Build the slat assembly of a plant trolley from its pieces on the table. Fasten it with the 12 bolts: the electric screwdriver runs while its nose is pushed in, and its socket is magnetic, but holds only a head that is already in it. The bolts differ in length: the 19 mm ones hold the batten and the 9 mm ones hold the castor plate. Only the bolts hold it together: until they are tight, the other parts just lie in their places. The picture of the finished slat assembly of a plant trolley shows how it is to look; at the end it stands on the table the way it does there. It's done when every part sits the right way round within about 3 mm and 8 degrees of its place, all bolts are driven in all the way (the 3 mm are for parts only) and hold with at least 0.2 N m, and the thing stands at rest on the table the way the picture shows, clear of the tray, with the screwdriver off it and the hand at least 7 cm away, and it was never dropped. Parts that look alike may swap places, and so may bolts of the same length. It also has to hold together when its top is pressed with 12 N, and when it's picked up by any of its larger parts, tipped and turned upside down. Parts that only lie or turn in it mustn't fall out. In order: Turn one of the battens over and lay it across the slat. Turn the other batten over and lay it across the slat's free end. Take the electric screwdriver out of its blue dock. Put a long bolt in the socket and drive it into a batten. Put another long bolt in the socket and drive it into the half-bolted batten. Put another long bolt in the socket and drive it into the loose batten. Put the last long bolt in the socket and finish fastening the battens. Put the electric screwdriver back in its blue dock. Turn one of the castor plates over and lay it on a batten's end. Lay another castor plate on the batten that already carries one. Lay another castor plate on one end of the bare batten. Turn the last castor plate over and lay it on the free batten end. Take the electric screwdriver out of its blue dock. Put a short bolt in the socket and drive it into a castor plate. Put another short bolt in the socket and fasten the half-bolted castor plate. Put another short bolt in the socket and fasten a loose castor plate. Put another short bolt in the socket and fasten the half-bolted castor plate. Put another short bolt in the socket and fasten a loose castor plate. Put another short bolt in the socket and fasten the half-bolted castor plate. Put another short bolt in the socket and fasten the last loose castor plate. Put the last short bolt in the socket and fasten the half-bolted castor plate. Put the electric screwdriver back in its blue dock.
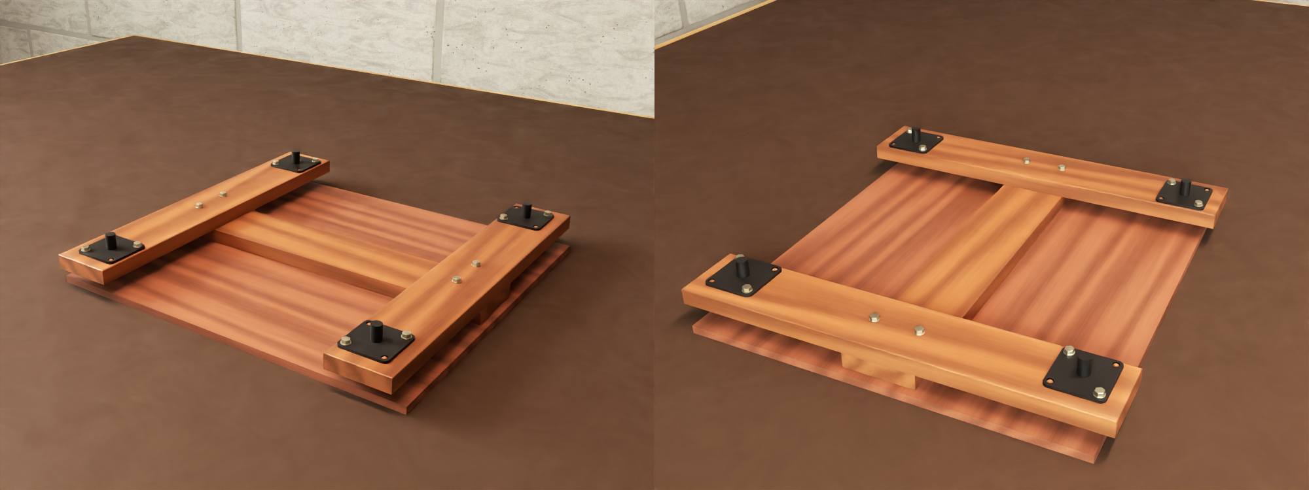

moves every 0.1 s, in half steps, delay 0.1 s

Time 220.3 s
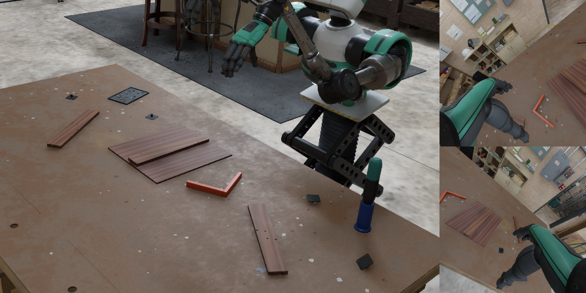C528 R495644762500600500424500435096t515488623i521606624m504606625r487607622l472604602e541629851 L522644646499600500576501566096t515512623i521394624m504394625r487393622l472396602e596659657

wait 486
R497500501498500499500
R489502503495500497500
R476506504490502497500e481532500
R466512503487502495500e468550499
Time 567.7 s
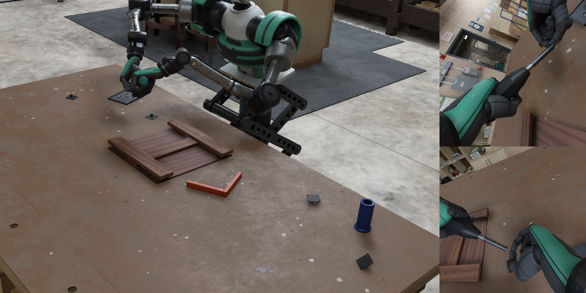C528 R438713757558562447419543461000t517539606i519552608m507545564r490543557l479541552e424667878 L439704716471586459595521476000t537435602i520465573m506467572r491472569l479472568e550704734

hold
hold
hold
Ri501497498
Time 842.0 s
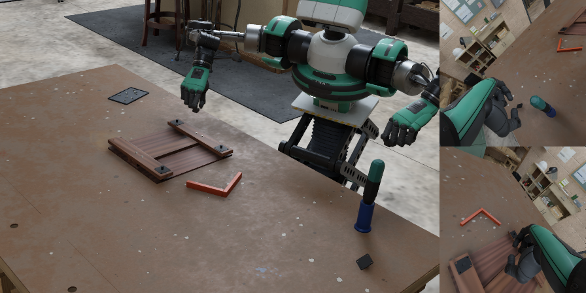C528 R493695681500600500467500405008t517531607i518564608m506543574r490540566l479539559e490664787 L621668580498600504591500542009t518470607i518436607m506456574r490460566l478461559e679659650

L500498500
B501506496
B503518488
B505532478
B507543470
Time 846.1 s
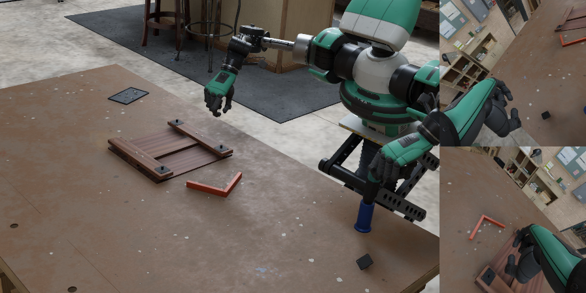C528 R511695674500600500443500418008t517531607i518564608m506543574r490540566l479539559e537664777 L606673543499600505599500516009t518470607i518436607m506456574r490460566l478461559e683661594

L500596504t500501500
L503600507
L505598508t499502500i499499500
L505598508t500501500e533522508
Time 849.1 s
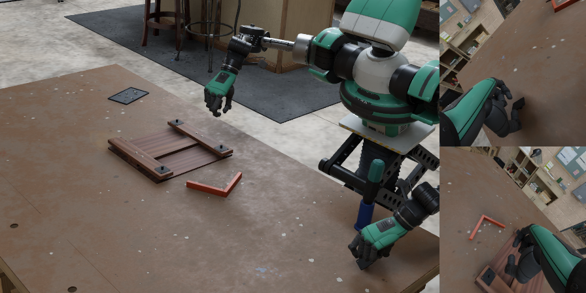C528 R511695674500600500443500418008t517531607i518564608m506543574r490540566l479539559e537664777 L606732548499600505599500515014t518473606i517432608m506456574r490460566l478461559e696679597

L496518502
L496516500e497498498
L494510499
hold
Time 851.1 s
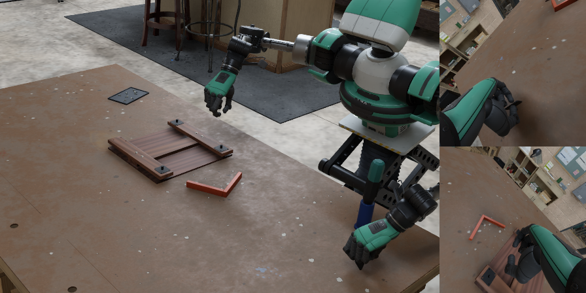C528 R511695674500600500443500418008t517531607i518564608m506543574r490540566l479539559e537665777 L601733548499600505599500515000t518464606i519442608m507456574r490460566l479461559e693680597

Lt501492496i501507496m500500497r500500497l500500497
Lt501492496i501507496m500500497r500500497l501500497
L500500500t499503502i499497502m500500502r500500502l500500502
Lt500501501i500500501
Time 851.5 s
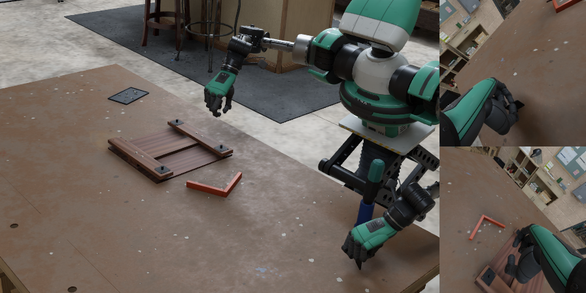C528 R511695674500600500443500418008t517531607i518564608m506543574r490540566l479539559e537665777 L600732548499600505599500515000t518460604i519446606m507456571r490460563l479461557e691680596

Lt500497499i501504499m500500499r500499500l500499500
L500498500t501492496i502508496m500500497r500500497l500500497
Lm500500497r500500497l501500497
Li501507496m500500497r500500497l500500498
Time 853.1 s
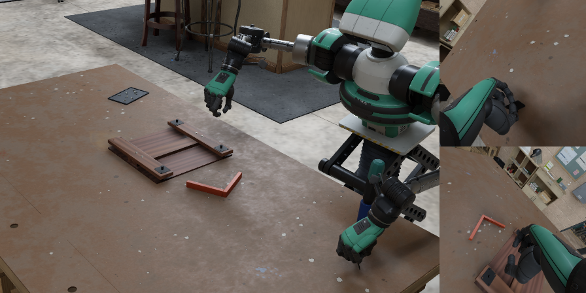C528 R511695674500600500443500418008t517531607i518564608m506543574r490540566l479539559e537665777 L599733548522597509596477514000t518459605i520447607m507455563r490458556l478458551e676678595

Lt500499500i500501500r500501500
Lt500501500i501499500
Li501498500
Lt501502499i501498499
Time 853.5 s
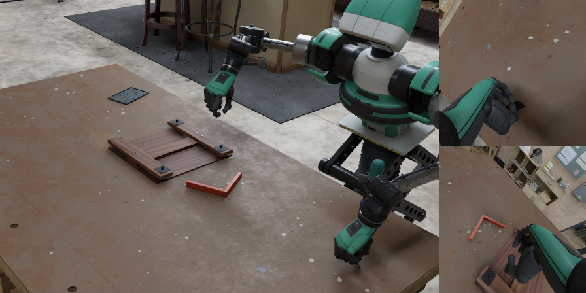C528 R511695674500600500443500418008t517531607i518564608m506543574r490540566l479539559e537665777 L598733548536593511592463514000t518460605i520446607m507455563r490458556l478458551e669677595

Lt500503500i500497500
Lt500508500i499492500m500501503r500501502l500501502
L500498500t499508502i498492501m500501507r500502506l500501503
Lt500506501m500501508l501503504
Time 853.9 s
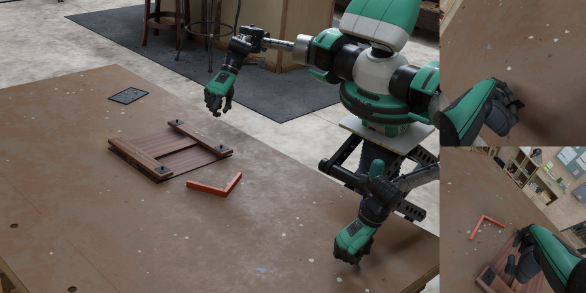C528 R511695674500600500443500418008t517531607i518564608m506543574r490540566l479539559e537665777 L598733548535593510592463514000t518464605i520441607m507456563r490458556l478458551e669677595

Lt500503501m500500506l501501505
L498502499500500504500t500505500i499496500m500500504r500500502l500500503
L496508500498500520500t499510500i498491500m500500503r500500502l500500503
L495512501495500532500r500500502
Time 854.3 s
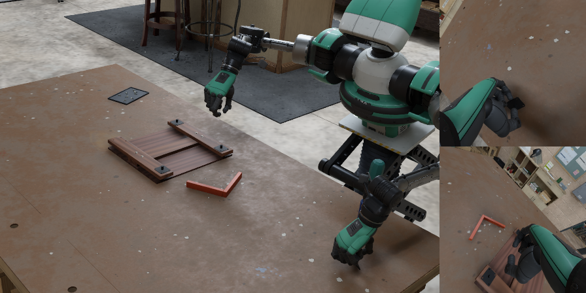C528 R511695674500600500443500418008t517531607i518564608m506543574r490540566l479539559e537665777 L598733548534593510592464514010t518471606i518435608m507457572r490460562l479460557e669678595

L493514500495500539500r500500502
L492514498496500537500r500500502l500500501
L492514498496500535500i500499500r500500502l500500501
L491512499496500526500
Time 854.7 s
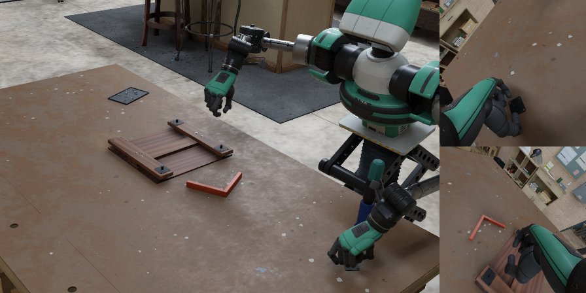C528 R512695674500600500443500418008t517531607i518564608m506543574r490540566l479539559e537665777 L596736548514599507598485514022t517479606i517427608m507457574r490460564l479461558e680681595

L493508500498500515500
L493498500
L496480500
L500468496503500499500t500499500i500501500
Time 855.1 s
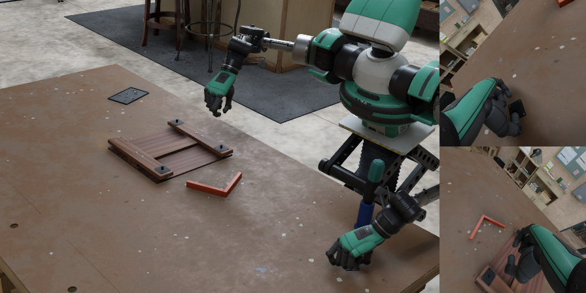C528 R511695674500600500443500418008t517531607i518564608m506543574r490540566l479539559e537665777 L593738547498600505599501514023t517479606i517426608m507457574r490460566l479461559e684684596

L508464486506498501500t500496500i500504499m500500499r500500499l500500499e492482498
L513468475511498502500t500493499i501506498m500500497r500500497l501500497
L516478461515498502500t501491498i502509497
L517490456518498501500t501494498i501506498m500500497r500500497l501499497
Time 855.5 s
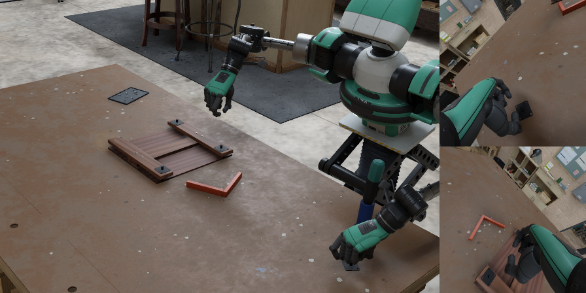C528 R511695674500600500443500418008t517531607i518564608m506543574r490540566l479539559e537664777 L594731544497600509599501515018t517476606i517430607m507457573r490460565l479461558e683681596

L513494463515498502500t501494499i501505499m500500497r500500497l500500498
L507494476511498502500t500495499i500504500m500500497r500500497l500500498
Lt500495499i500505500m500500497r500500497l500500498
Lt500495499i500505500m500500497r500500497l500499498
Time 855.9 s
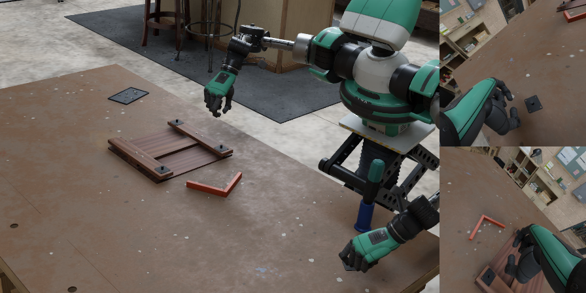C528 R511695674500600500443500418008t517531607i518564608m506543574r490540566l479539559e537664777 L597729537496598520599501517005t518467604i518438605m507457569r490460561l479461555e673680595

Lt500505503i499496503m499500506r500500505l500501504
Lm499500506l500501505
Lt500506502m500500505
Lm500500502l500500502
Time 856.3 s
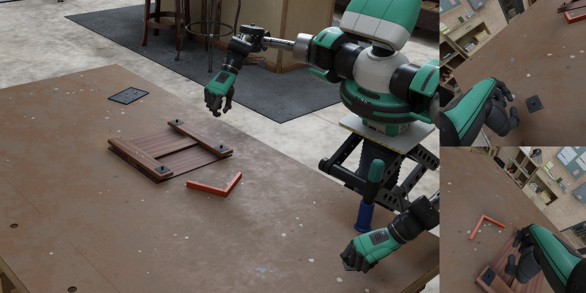C528 R511695674500600500443500418008t517531607i518564608m506543574r490540566l479539559e537664777 L597729537496598520599501517006t518468606i518437607m506457572r491461563l479461557e673680596

Lm500500502r500499501
Ll500500501
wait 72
L500494500
L501478498
L503458502500502500500
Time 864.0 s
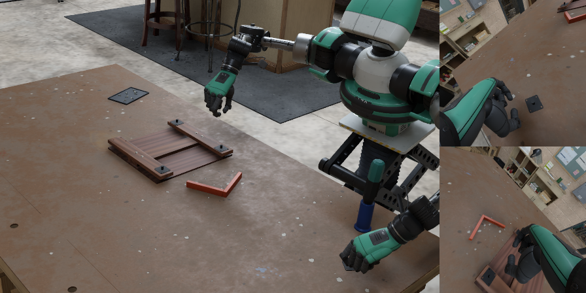C528 R511695674500600500443500418008t517531607i518564608m506543574r490540566l479539559e537664777 L597729537496598520599501517009t518470606i517435608m506457574r490459566l479461559e673680595

L512444519500510500500
L520442537500518500500
L531456554500526500500
L536474564501530498500
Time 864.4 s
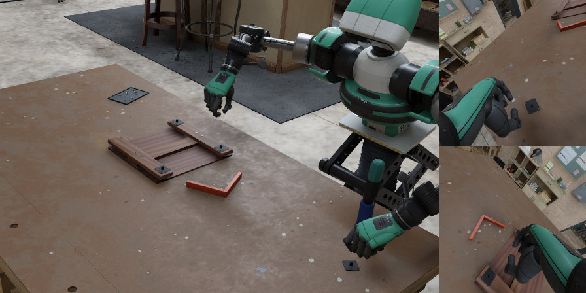C528 R511695674500600500443500418008t517531607i518564608m506543574r490540566l479539559e537664777 L599719541497598520599501510009t518470606i517435608m506457574r490459566l479461559e678677595

L533486555501526498500
L522490537503518499500
L511494516
hold
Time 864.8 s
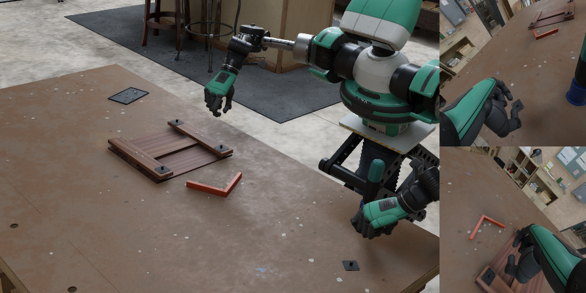C528 R511695674500600500443500418008t517531607i518564608m506543574r490540566l479539559e537664777 L606715552501598520600500493009t518470606i517435608m506457574r490459566l479461559e687677595

L500500500500500500500
hold
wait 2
B500501499
B499508494
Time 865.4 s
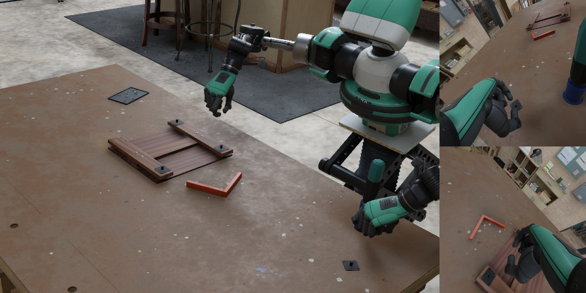C528 R511695674500600500443500418008t517531607i518564608m506543574r490540566l479539559e537664777 L606714552502598520600500492009t518470606i517435608m506457574r490459566l479461559e687677595

B498519484
B497532473
B496542465
B495550459
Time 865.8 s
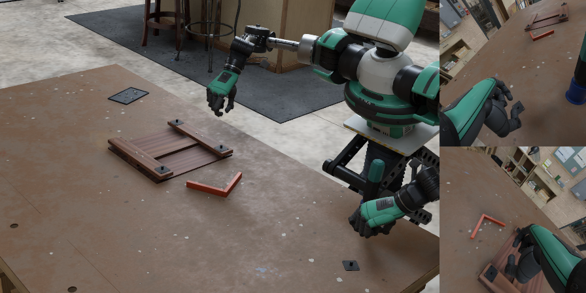C528 R514695676500600500439500421008t517531607i518564608m506543574r490540566l479539559e545664777 L603714550503598520599500488009t518470606i517435608m506457574r490459566l479461559e687677589

B495553456
B495552456
L499500502 B496548459
B496541465
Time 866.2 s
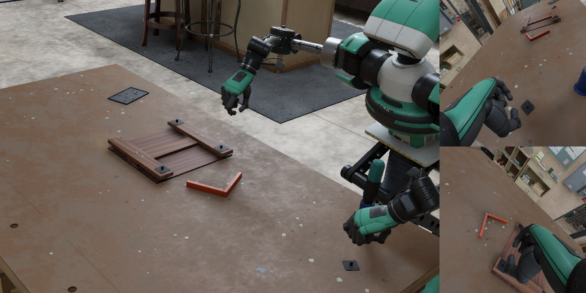C528 R525695678500600500430500429008t517531607i518564608m506543574r490540566l479539559e568664775 L598714542505598520597500476009t518470606i517435608m506457574r490459566l479461559e685677571

B497531474
B498518485
hold
hold
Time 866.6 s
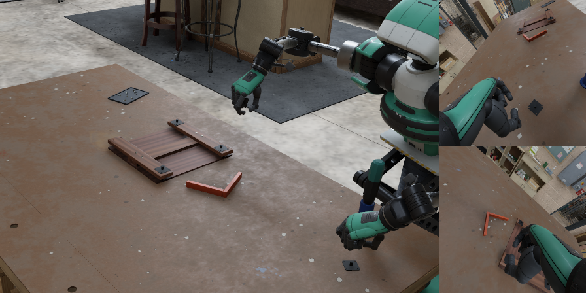C528 R532695679500600500425500434008t517531607i518564608m506543574r490540566l479539559e582664773 L594715538506598520595500468009t518470606i517435608m506457574r490459566l479461559e683677560

hold
hold
hold
hold
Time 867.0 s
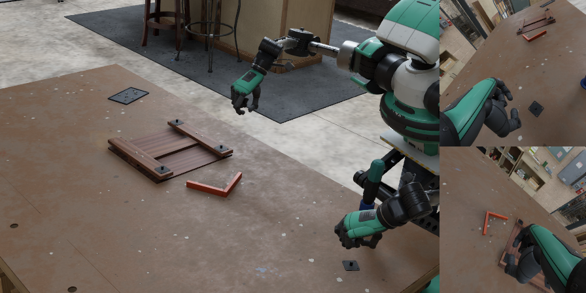C528 R531695680500600500424500435008t517531607i518564608m506543574r490540566l479539559e582664773 L593714538507598519595500468009t518470606i517435608m506457574r490459566l479461559e683677560

hold
hold
hold
hold
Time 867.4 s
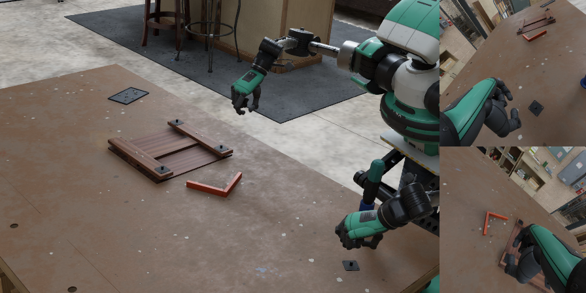C528 R531695679500600500424500435008t517531607i518564608m506543574r490540566l479539559e582664773 L593714538506598519595500468009t518470606i517435608m506457574r490459566l479461559e683677560

hold
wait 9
L500502500
L500518500
L501538503
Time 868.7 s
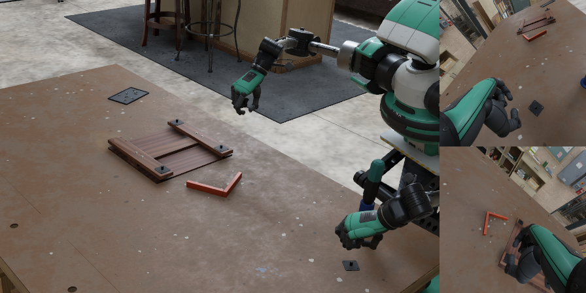C528 R531695679500600500424500435008t517531607i518564608m506543574r490540566l479539559e582664773 L593715538506598519595500468009t518470606i517435608m506457574r490459566l479461559e683677560

L500556504
L497568505
L497562505
L499544502
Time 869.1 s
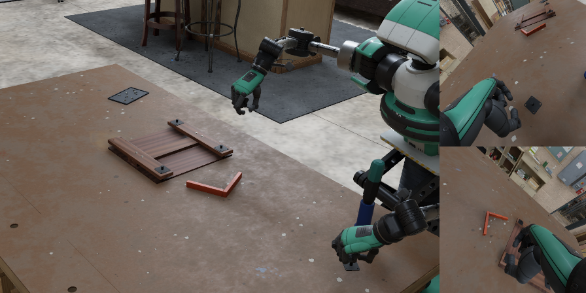C528 R531695679500600500424500435008t517531607i518564608m506543574r490540566l479539559e582664773 L593727539507598519595500468009t518470606i517435608m506457574r490459566l479461559e683680561

L500522500
hold
hold
hold
hold
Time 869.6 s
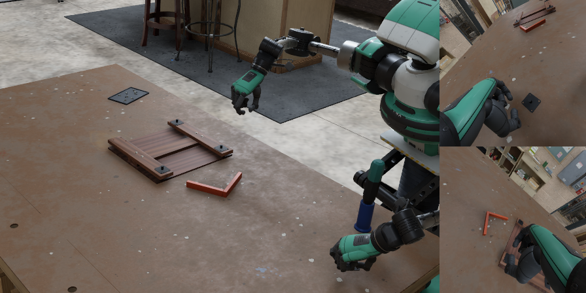C528 R531695679500600500424500435008t517531607i518564608m506543574r490540566l479539559e582664773 L593732539506598519595500468009t518470606i517435608m506457574r490459566l479461559e683683561

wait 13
L504502512
L510508527
L513512536
L517514538t500499500i500501500
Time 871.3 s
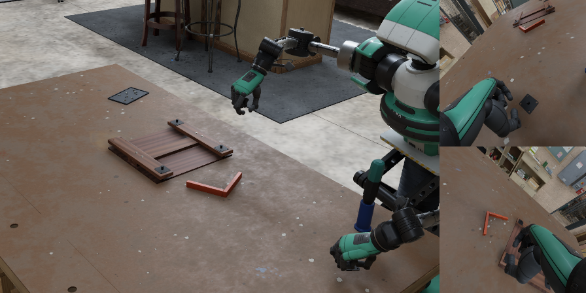C528 R531695679500600500424500435008t517531607i518564608m506543574r490540566l479539559e582664773 L593732541506598519595500468009t518470606i517435608m506457574r490459566l479461559e685683561

L513514529t500498499i500503499m500499500
L506514517502500501500t500496499i501505498m500500498r500500498l500499498
L502518508t500493498i501507497m500500497r500500497l501500497
L502520501t501491497i502508497m500500497l501500497
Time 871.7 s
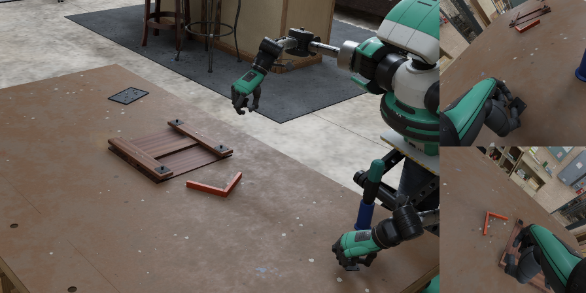C528 R532695679500600500424500435008t517531607i518564608m506543574r490540566l479539559e582664773 L596735547506598519595500468008t518469606i518437608m506457574r490459566l479461559e691683561

L500514500i501506498m500500497r499500497l501499498
Lt500505502i499495502m500500502r499500502l500500502
L500502500t499507503i498494503m500500502r500500502l500500502
Lt499508503i498493503r500501503l500501502
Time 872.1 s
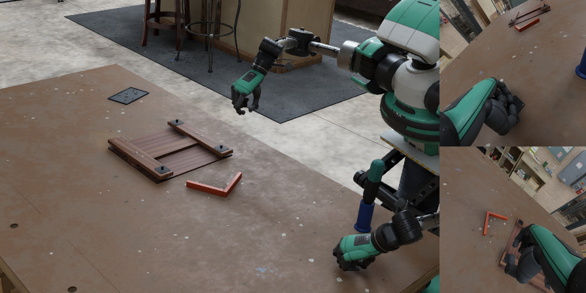C528 R532695679500600500424500435008t517531607i518564608m506543574r490540566l479539559e582664773 L596738548506598520595501468000t518463604i519442605m506457570r490460562l479460556e690684561

Lt500503501i500498501m500500502r500500502l500500502
Lt500499500i500502500
Lt500495500i501505500l500500501
Lt500495500i501505500m500499501
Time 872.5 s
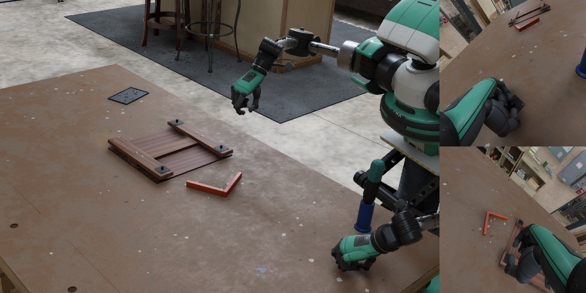C528 R531695679500600500424500435008t517531607i518564608m506543574r490540566l479539559e582664773 L596739548506598520595501468007t518469607i518437608m506457574r490460566l479461560e690684561

Li501505500
Li500505500
Lt500499500i500505500
Lt500498500i500501500
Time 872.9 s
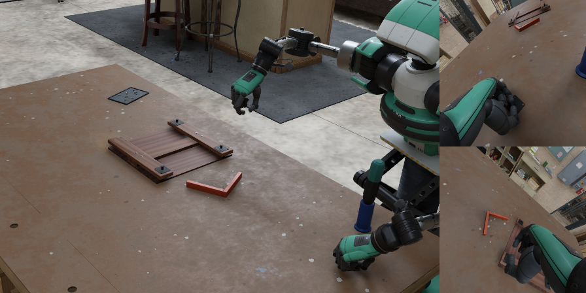C528 R531695679500600500424500435008t517531607i518564608m506543574r490540566l479539559e582664773 L596738548506598520595501468000t518464607i519443608m506456574r490460566l479461560e690684561

Lt500501499i500502499
Lt501499498i501503497m500500497r500500498l500500498
Lr500500497l501500497
Lt500497499i500504499m500500497
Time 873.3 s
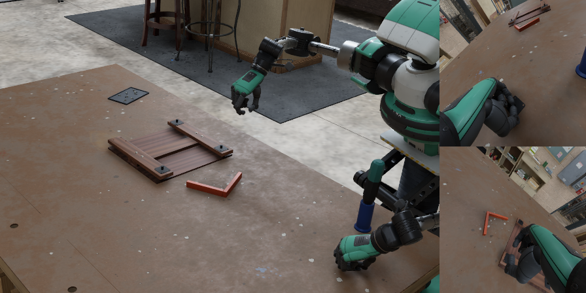C528 R531695679500600500424500435008t517531607i518564608m506543574r490540566l479539559e582664773 L596738548506598520595501468000t518465606i519445607m506456573r490460565l479461559e690684561

Lm500500497r500500497l501500497
Lm500500497r500500497
Lt500497499m500500497
Li501503498m500500497r500499498l500499499
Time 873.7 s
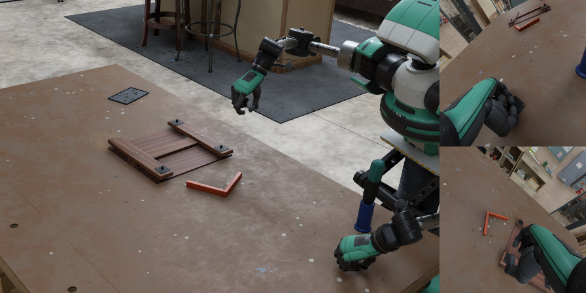C528 R531695679500600500424500435008t517531607i518564608m506543574r490540566l479539559e582664773 L596738548506598520595501468000t517465606i519446608m506456569r490460561l479461555e690684561

Ll500499499
Ll500499499
Lr500499499
hold
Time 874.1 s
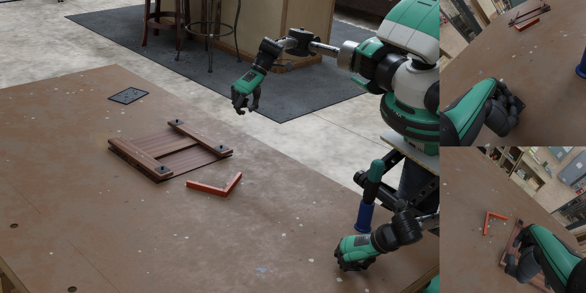C528 R531695679500600500424500435008t517531607i518564608m506543574r490540566l479539559e582664773 L596738548506598520595501468000t517465606i519446608m507456567r490459560l479460554e690684561

hold
Lt501496498
hold
hold
Lt500497499
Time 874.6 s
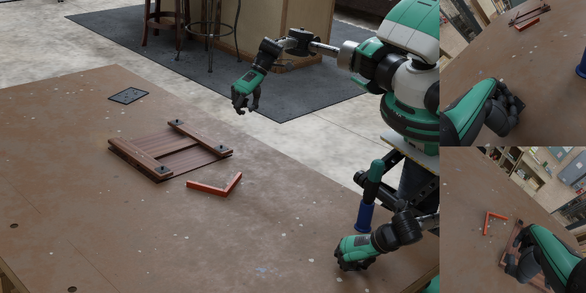C528 R531695679500600500424500435008t517531607i518564608m506543574r490540566l479539559e582664773 L596738548506598520595501468000t518464606i519446608m507456567r490458559l479460554e690684561

hold
hold
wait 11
L500496500
L500478500t501496499
